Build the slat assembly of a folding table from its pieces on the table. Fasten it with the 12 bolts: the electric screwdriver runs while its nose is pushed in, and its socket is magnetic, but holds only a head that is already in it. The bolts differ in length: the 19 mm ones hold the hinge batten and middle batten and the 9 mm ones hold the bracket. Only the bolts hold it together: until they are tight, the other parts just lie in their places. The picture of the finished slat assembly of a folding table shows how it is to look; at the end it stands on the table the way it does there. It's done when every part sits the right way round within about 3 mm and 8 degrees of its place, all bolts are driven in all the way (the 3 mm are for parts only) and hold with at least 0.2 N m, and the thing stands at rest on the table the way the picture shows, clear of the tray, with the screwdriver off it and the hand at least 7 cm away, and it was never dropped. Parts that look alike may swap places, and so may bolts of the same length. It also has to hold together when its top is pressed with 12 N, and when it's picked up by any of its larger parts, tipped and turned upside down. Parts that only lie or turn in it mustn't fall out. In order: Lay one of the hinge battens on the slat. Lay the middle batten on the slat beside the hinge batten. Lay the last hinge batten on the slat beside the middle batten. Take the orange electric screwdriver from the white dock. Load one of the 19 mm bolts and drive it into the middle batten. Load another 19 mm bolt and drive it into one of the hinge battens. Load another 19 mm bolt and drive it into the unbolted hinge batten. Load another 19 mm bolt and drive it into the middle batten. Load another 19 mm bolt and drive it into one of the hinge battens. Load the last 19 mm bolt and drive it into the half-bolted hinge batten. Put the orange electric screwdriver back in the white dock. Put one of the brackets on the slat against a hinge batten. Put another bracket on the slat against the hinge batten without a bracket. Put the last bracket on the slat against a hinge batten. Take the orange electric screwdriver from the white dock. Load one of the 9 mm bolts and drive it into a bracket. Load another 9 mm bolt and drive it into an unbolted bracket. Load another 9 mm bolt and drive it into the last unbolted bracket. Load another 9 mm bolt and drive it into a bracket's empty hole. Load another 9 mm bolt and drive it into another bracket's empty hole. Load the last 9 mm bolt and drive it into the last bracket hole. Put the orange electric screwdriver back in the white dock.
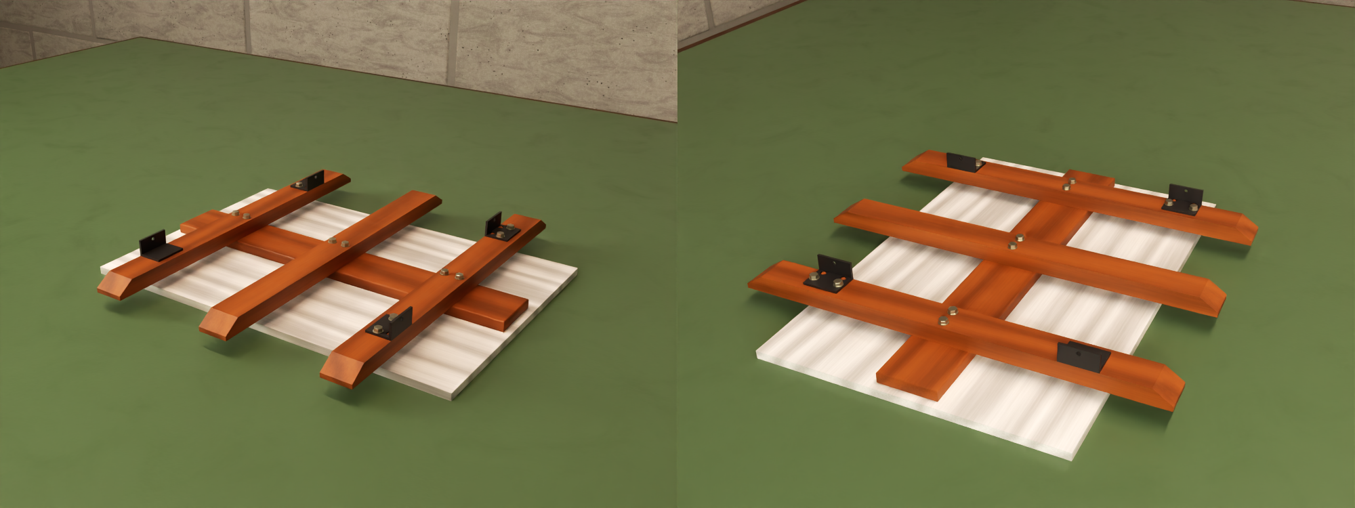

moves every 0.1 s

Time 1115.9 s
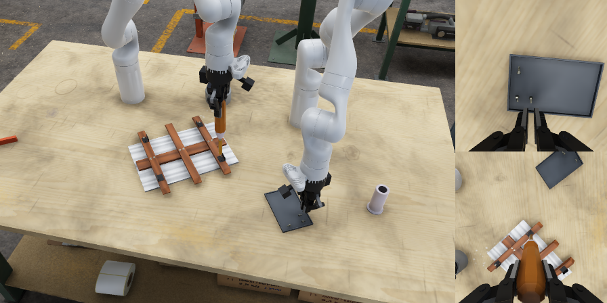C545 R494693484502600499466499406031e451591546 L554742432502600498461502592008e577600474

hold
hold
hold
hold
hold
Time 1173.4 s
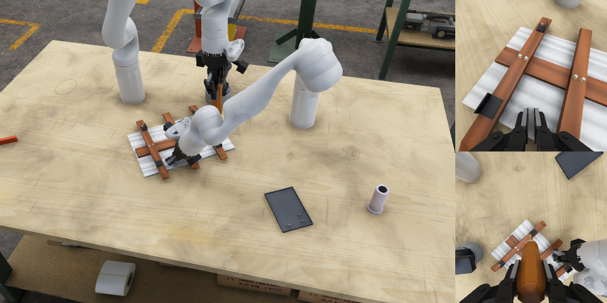C545 R491692504503600499466500406031e442584558 L455745487459582539566497575008e549633448

hold
hold
hold
hold
hold
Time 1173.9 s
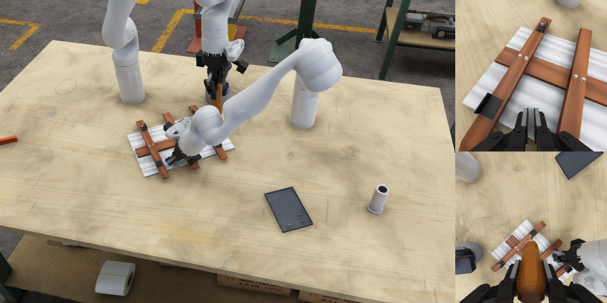C545 R491692504503600499466500406031e442584558 L455745487459582539566497575008e549633448

hold
hold
hold
hold
hold
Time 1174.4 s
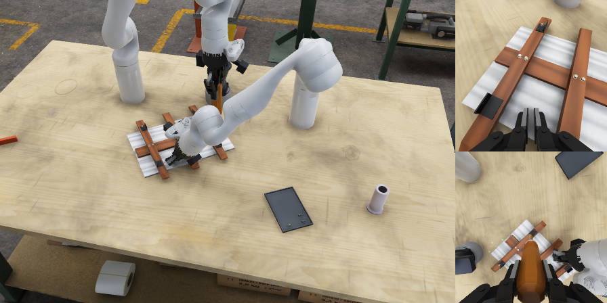C545 R491692504503600499466500406031e442584558 L455745487459582539566497575008e549633448

hold
hold
hold
hold
hold
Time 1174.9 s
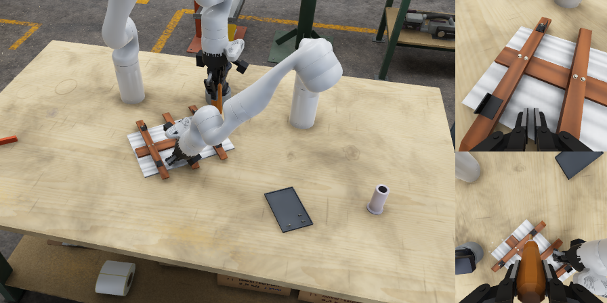C545 R491692504503600499466500406031e442584558 L455745487459582539566497575008e549633448

hold
hold
hold
hold
hold
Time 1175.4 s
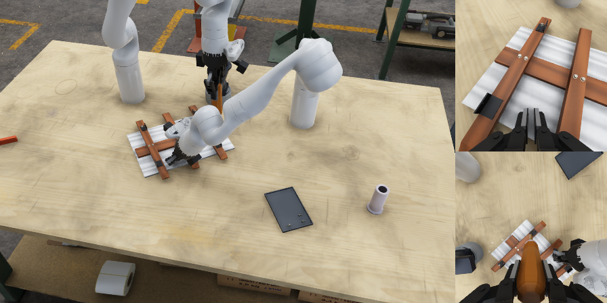C545 R491692504503600499466500406031e442584558 L455745487459582539566497575008e549633448

hold
hold
hold
hold
hold
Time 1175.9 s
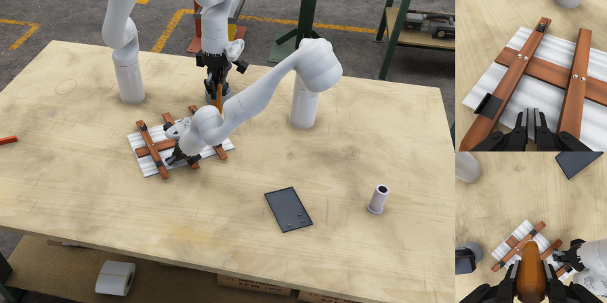C545 R491692504503600499466500406031e442584558 L455745487459582539566497575008e549633448

hold
hold
hold
hold
hold
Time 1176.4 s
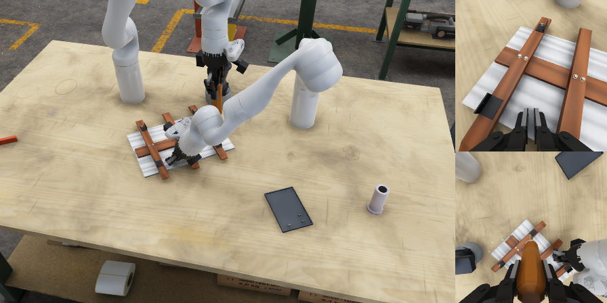C545 R491692504503600499466500406031e442584558 L455745487459582539566497575008e549633448

hold
hold
hold
hold
hold
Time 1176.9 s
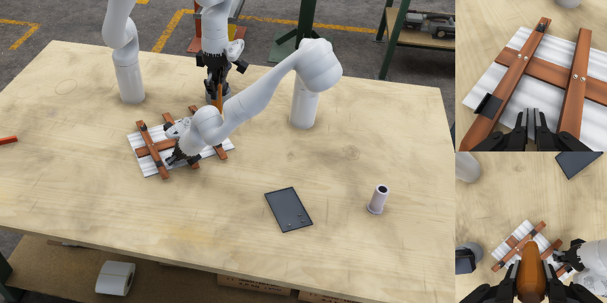C545 R491692504503600499466500406031e442584558 L455745487459582539566497575008e549633448

hold
hold
hold
hold
hold
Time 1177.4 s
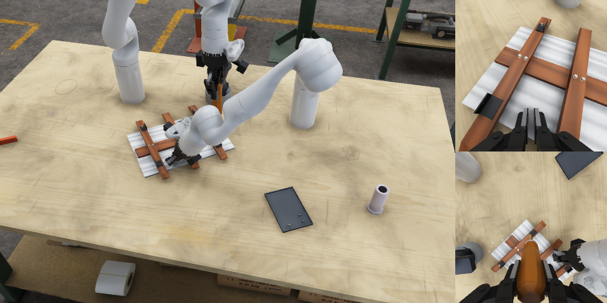C545 R491692504503600499466500406031e442584558 L455745487459582539566497575008e549633448

hold
hold
hold
hold
hold
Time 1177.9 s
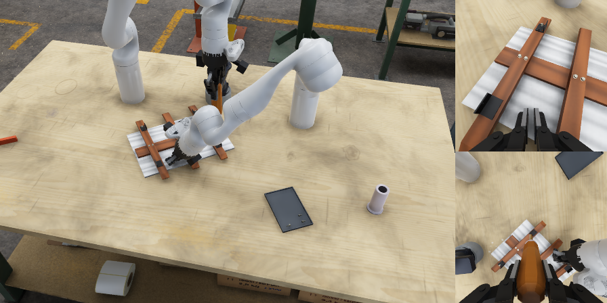C545 R491692504503600499466500406031e442584558 L455745487459582539566497575008e549633448

hold
hold
hold
hold
hold
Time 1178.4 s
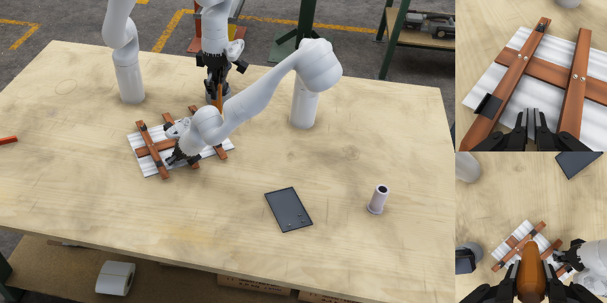C545 R491692504503600499466500406031e442584558 L455745487459582539566497575008e549633448

hold
hold
hold
hold
hold
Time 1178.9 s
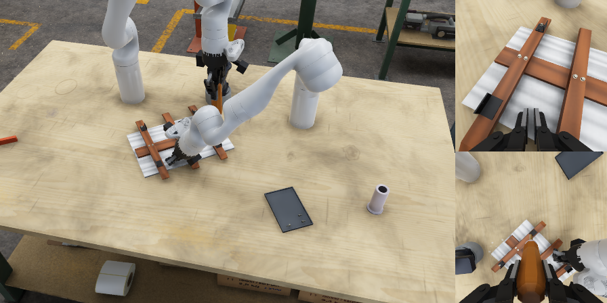C545 R491692504503600499466500406031e442584558 L455745487459582539566497575008e549633448

hold
hold
hold
hold
hold
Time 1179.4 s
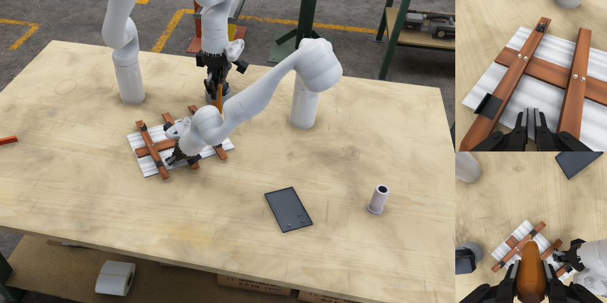C545 R491692504503600499466500406031e442584558 L455745487459582539566497575008e549633448

hold
hold
hold
hold
hold
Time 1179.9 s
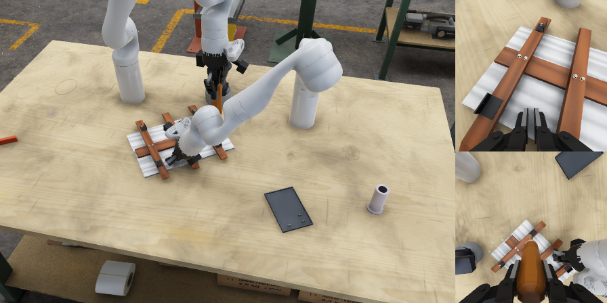C545 R491692504503600499466500406031e442584558 L455745487459582539566497575008e549633448

hold
hold
hold
hold
hold
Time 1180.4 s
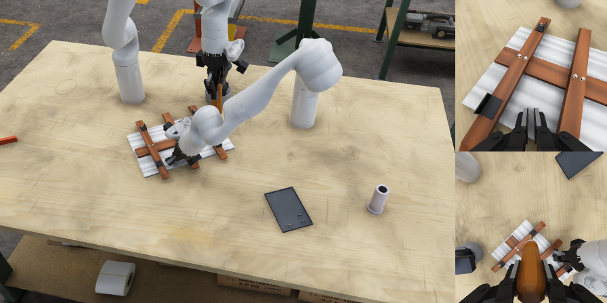C545 R491692504503600499466500406031e442584558 L455745487459582539566497575008e549633448

hold
hold
hold
hold
hold
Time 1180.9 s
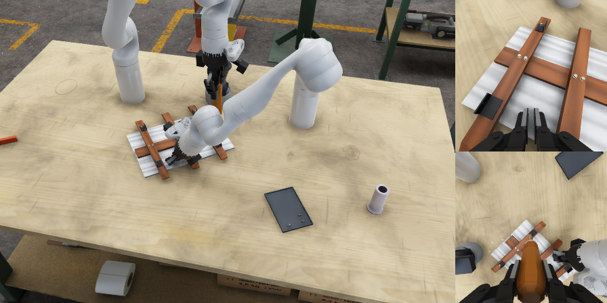C545 R491692504503600499466500406031e442584558 L455745487459582539566497575008e549633448

hold
hold
hold
hold
hold
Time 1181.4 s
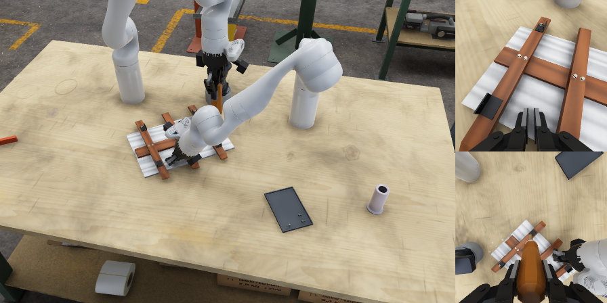C545 R491692504503600499466500406031e442584558 L455745487459582539566497575008e549633448

hold
hold
hold
hold
hold
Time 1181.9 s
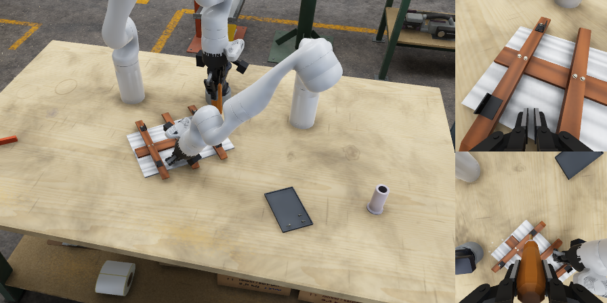C545 R491692504503600499466500406031e442584558 L455745487459582539566497575008e549633448

hold
hold
hold
hold
hold
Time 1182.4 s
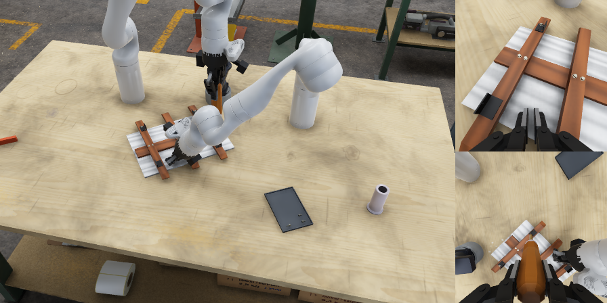C545 R491692504503600499466500406031e442584558 L455745487459582539566497575008e549633448

hold
hold
hold
hold
hold
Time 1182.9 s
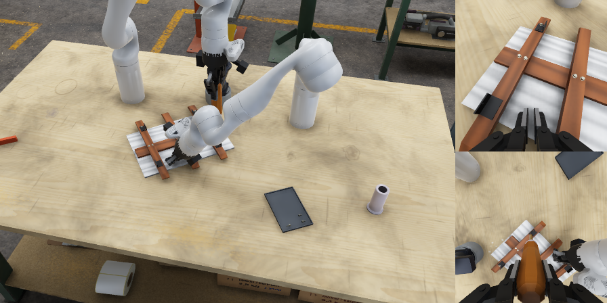C545 R491692504503600499466500406031e442584558 L455745487459582539566497575008e549633448

hold
hold
hold
hold
hold
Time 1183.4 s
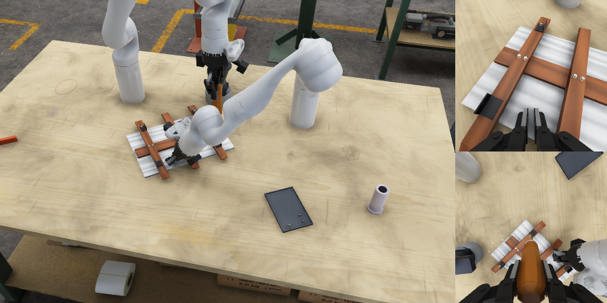C545 R491692504503600499466500406031e442584558 L455745487459582539566497575008e549633448

hold
hold
hold
hold
hold
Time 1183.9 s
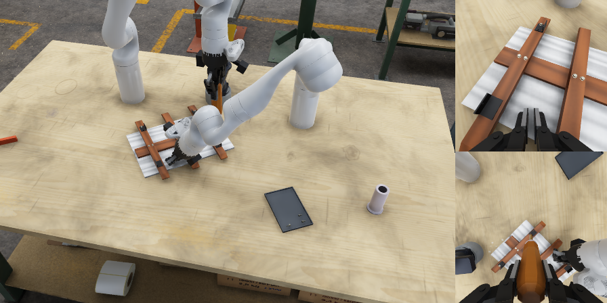C545 R491692504503600499466500406031e442584558 L455745487459582539566497575008e549633448

hold
hold
hold
hold
hold
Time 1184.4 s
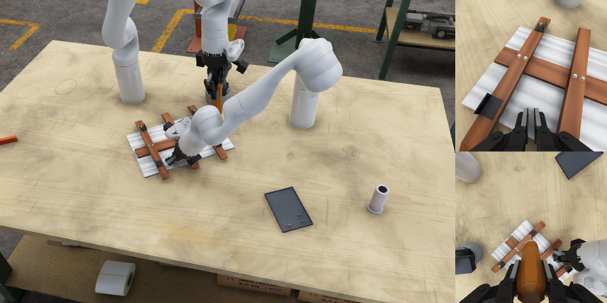C545 R491692504503600499466500406031e442584558 L455745487459582539566497575008e549633448

hold
hold
hold
hold
hold
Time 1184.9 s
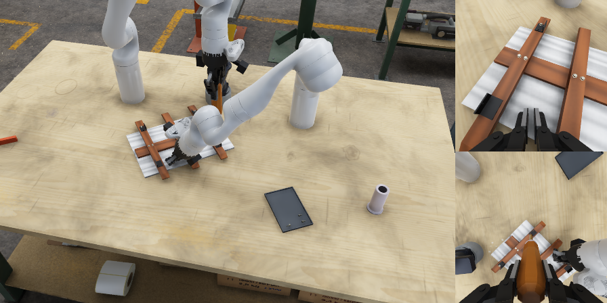C545 R491692504503600499466500406031e442584558 L455745487459582539566497575008e549633448

hold
hold
hold
hold
hold
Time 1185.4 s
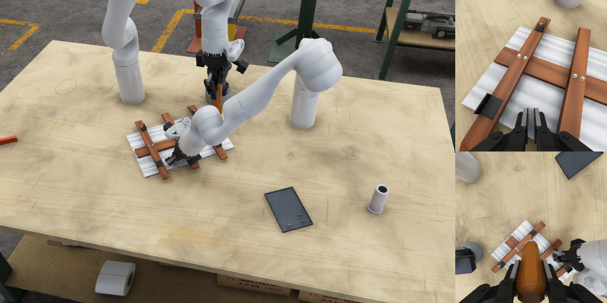C545 R491692504503600499466500406031e442584558 L455745487459582539566497575008e549633448

hold
hold
hold
hold
hold
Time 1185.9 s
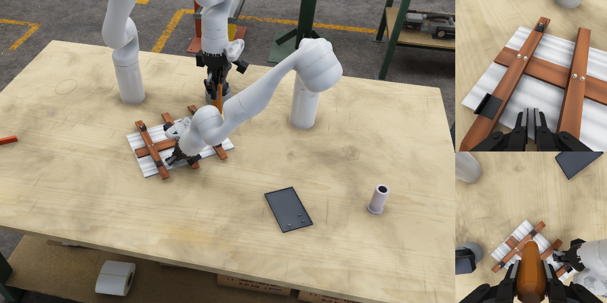C545 R491692504503600499466500406031e442584558 L455745487459582539566497575008e549633448

hold
hold
hold
hold
hold
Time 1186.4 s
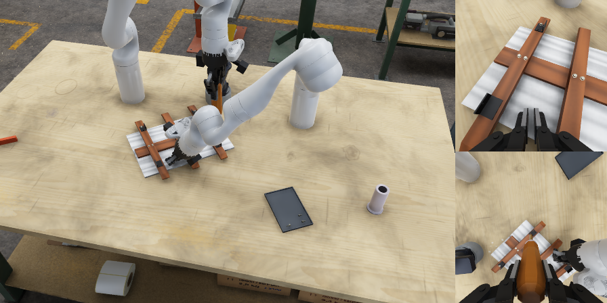C545 R491692504503600499466500406031e442584558 L455745487459582539566497575008e549633448

hold
hold
hold
hold
hold
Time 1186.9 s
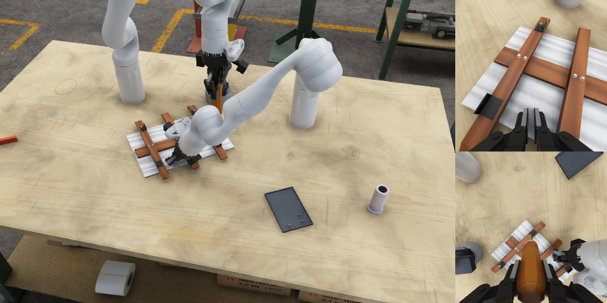C545 R491692504503600499466500406031e442584558 L455745487459582539566497575008e549633448

hold
hold
hold
hold
hold
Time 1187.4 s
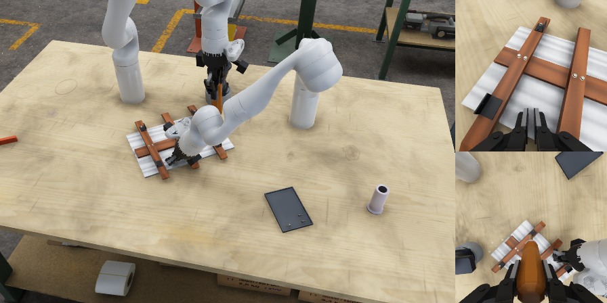C545 R491692504503600499466500406031e442584558 L455745487459582539566497575008e549633448

hold
hold
hold
hold
hold
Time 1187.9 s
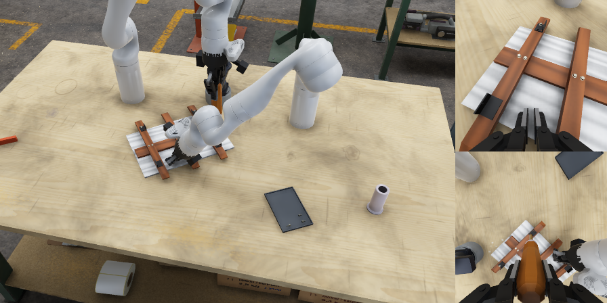C545 R491692504503600499466500406031e442584558 L455745487459582539566497575008e549633448

hold
hold
hold
hold
hold
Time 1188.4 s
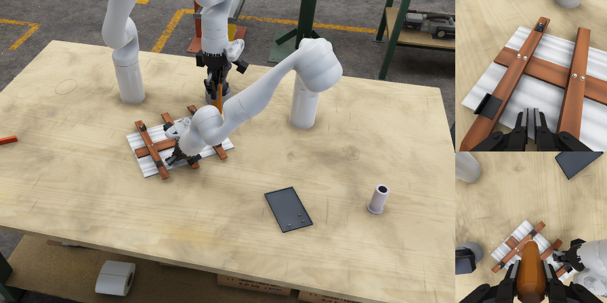C545 R491692504503600499466500406031e442584558 L455745487459582539566497575008e549633448

hold
hold
hold
hold
hold
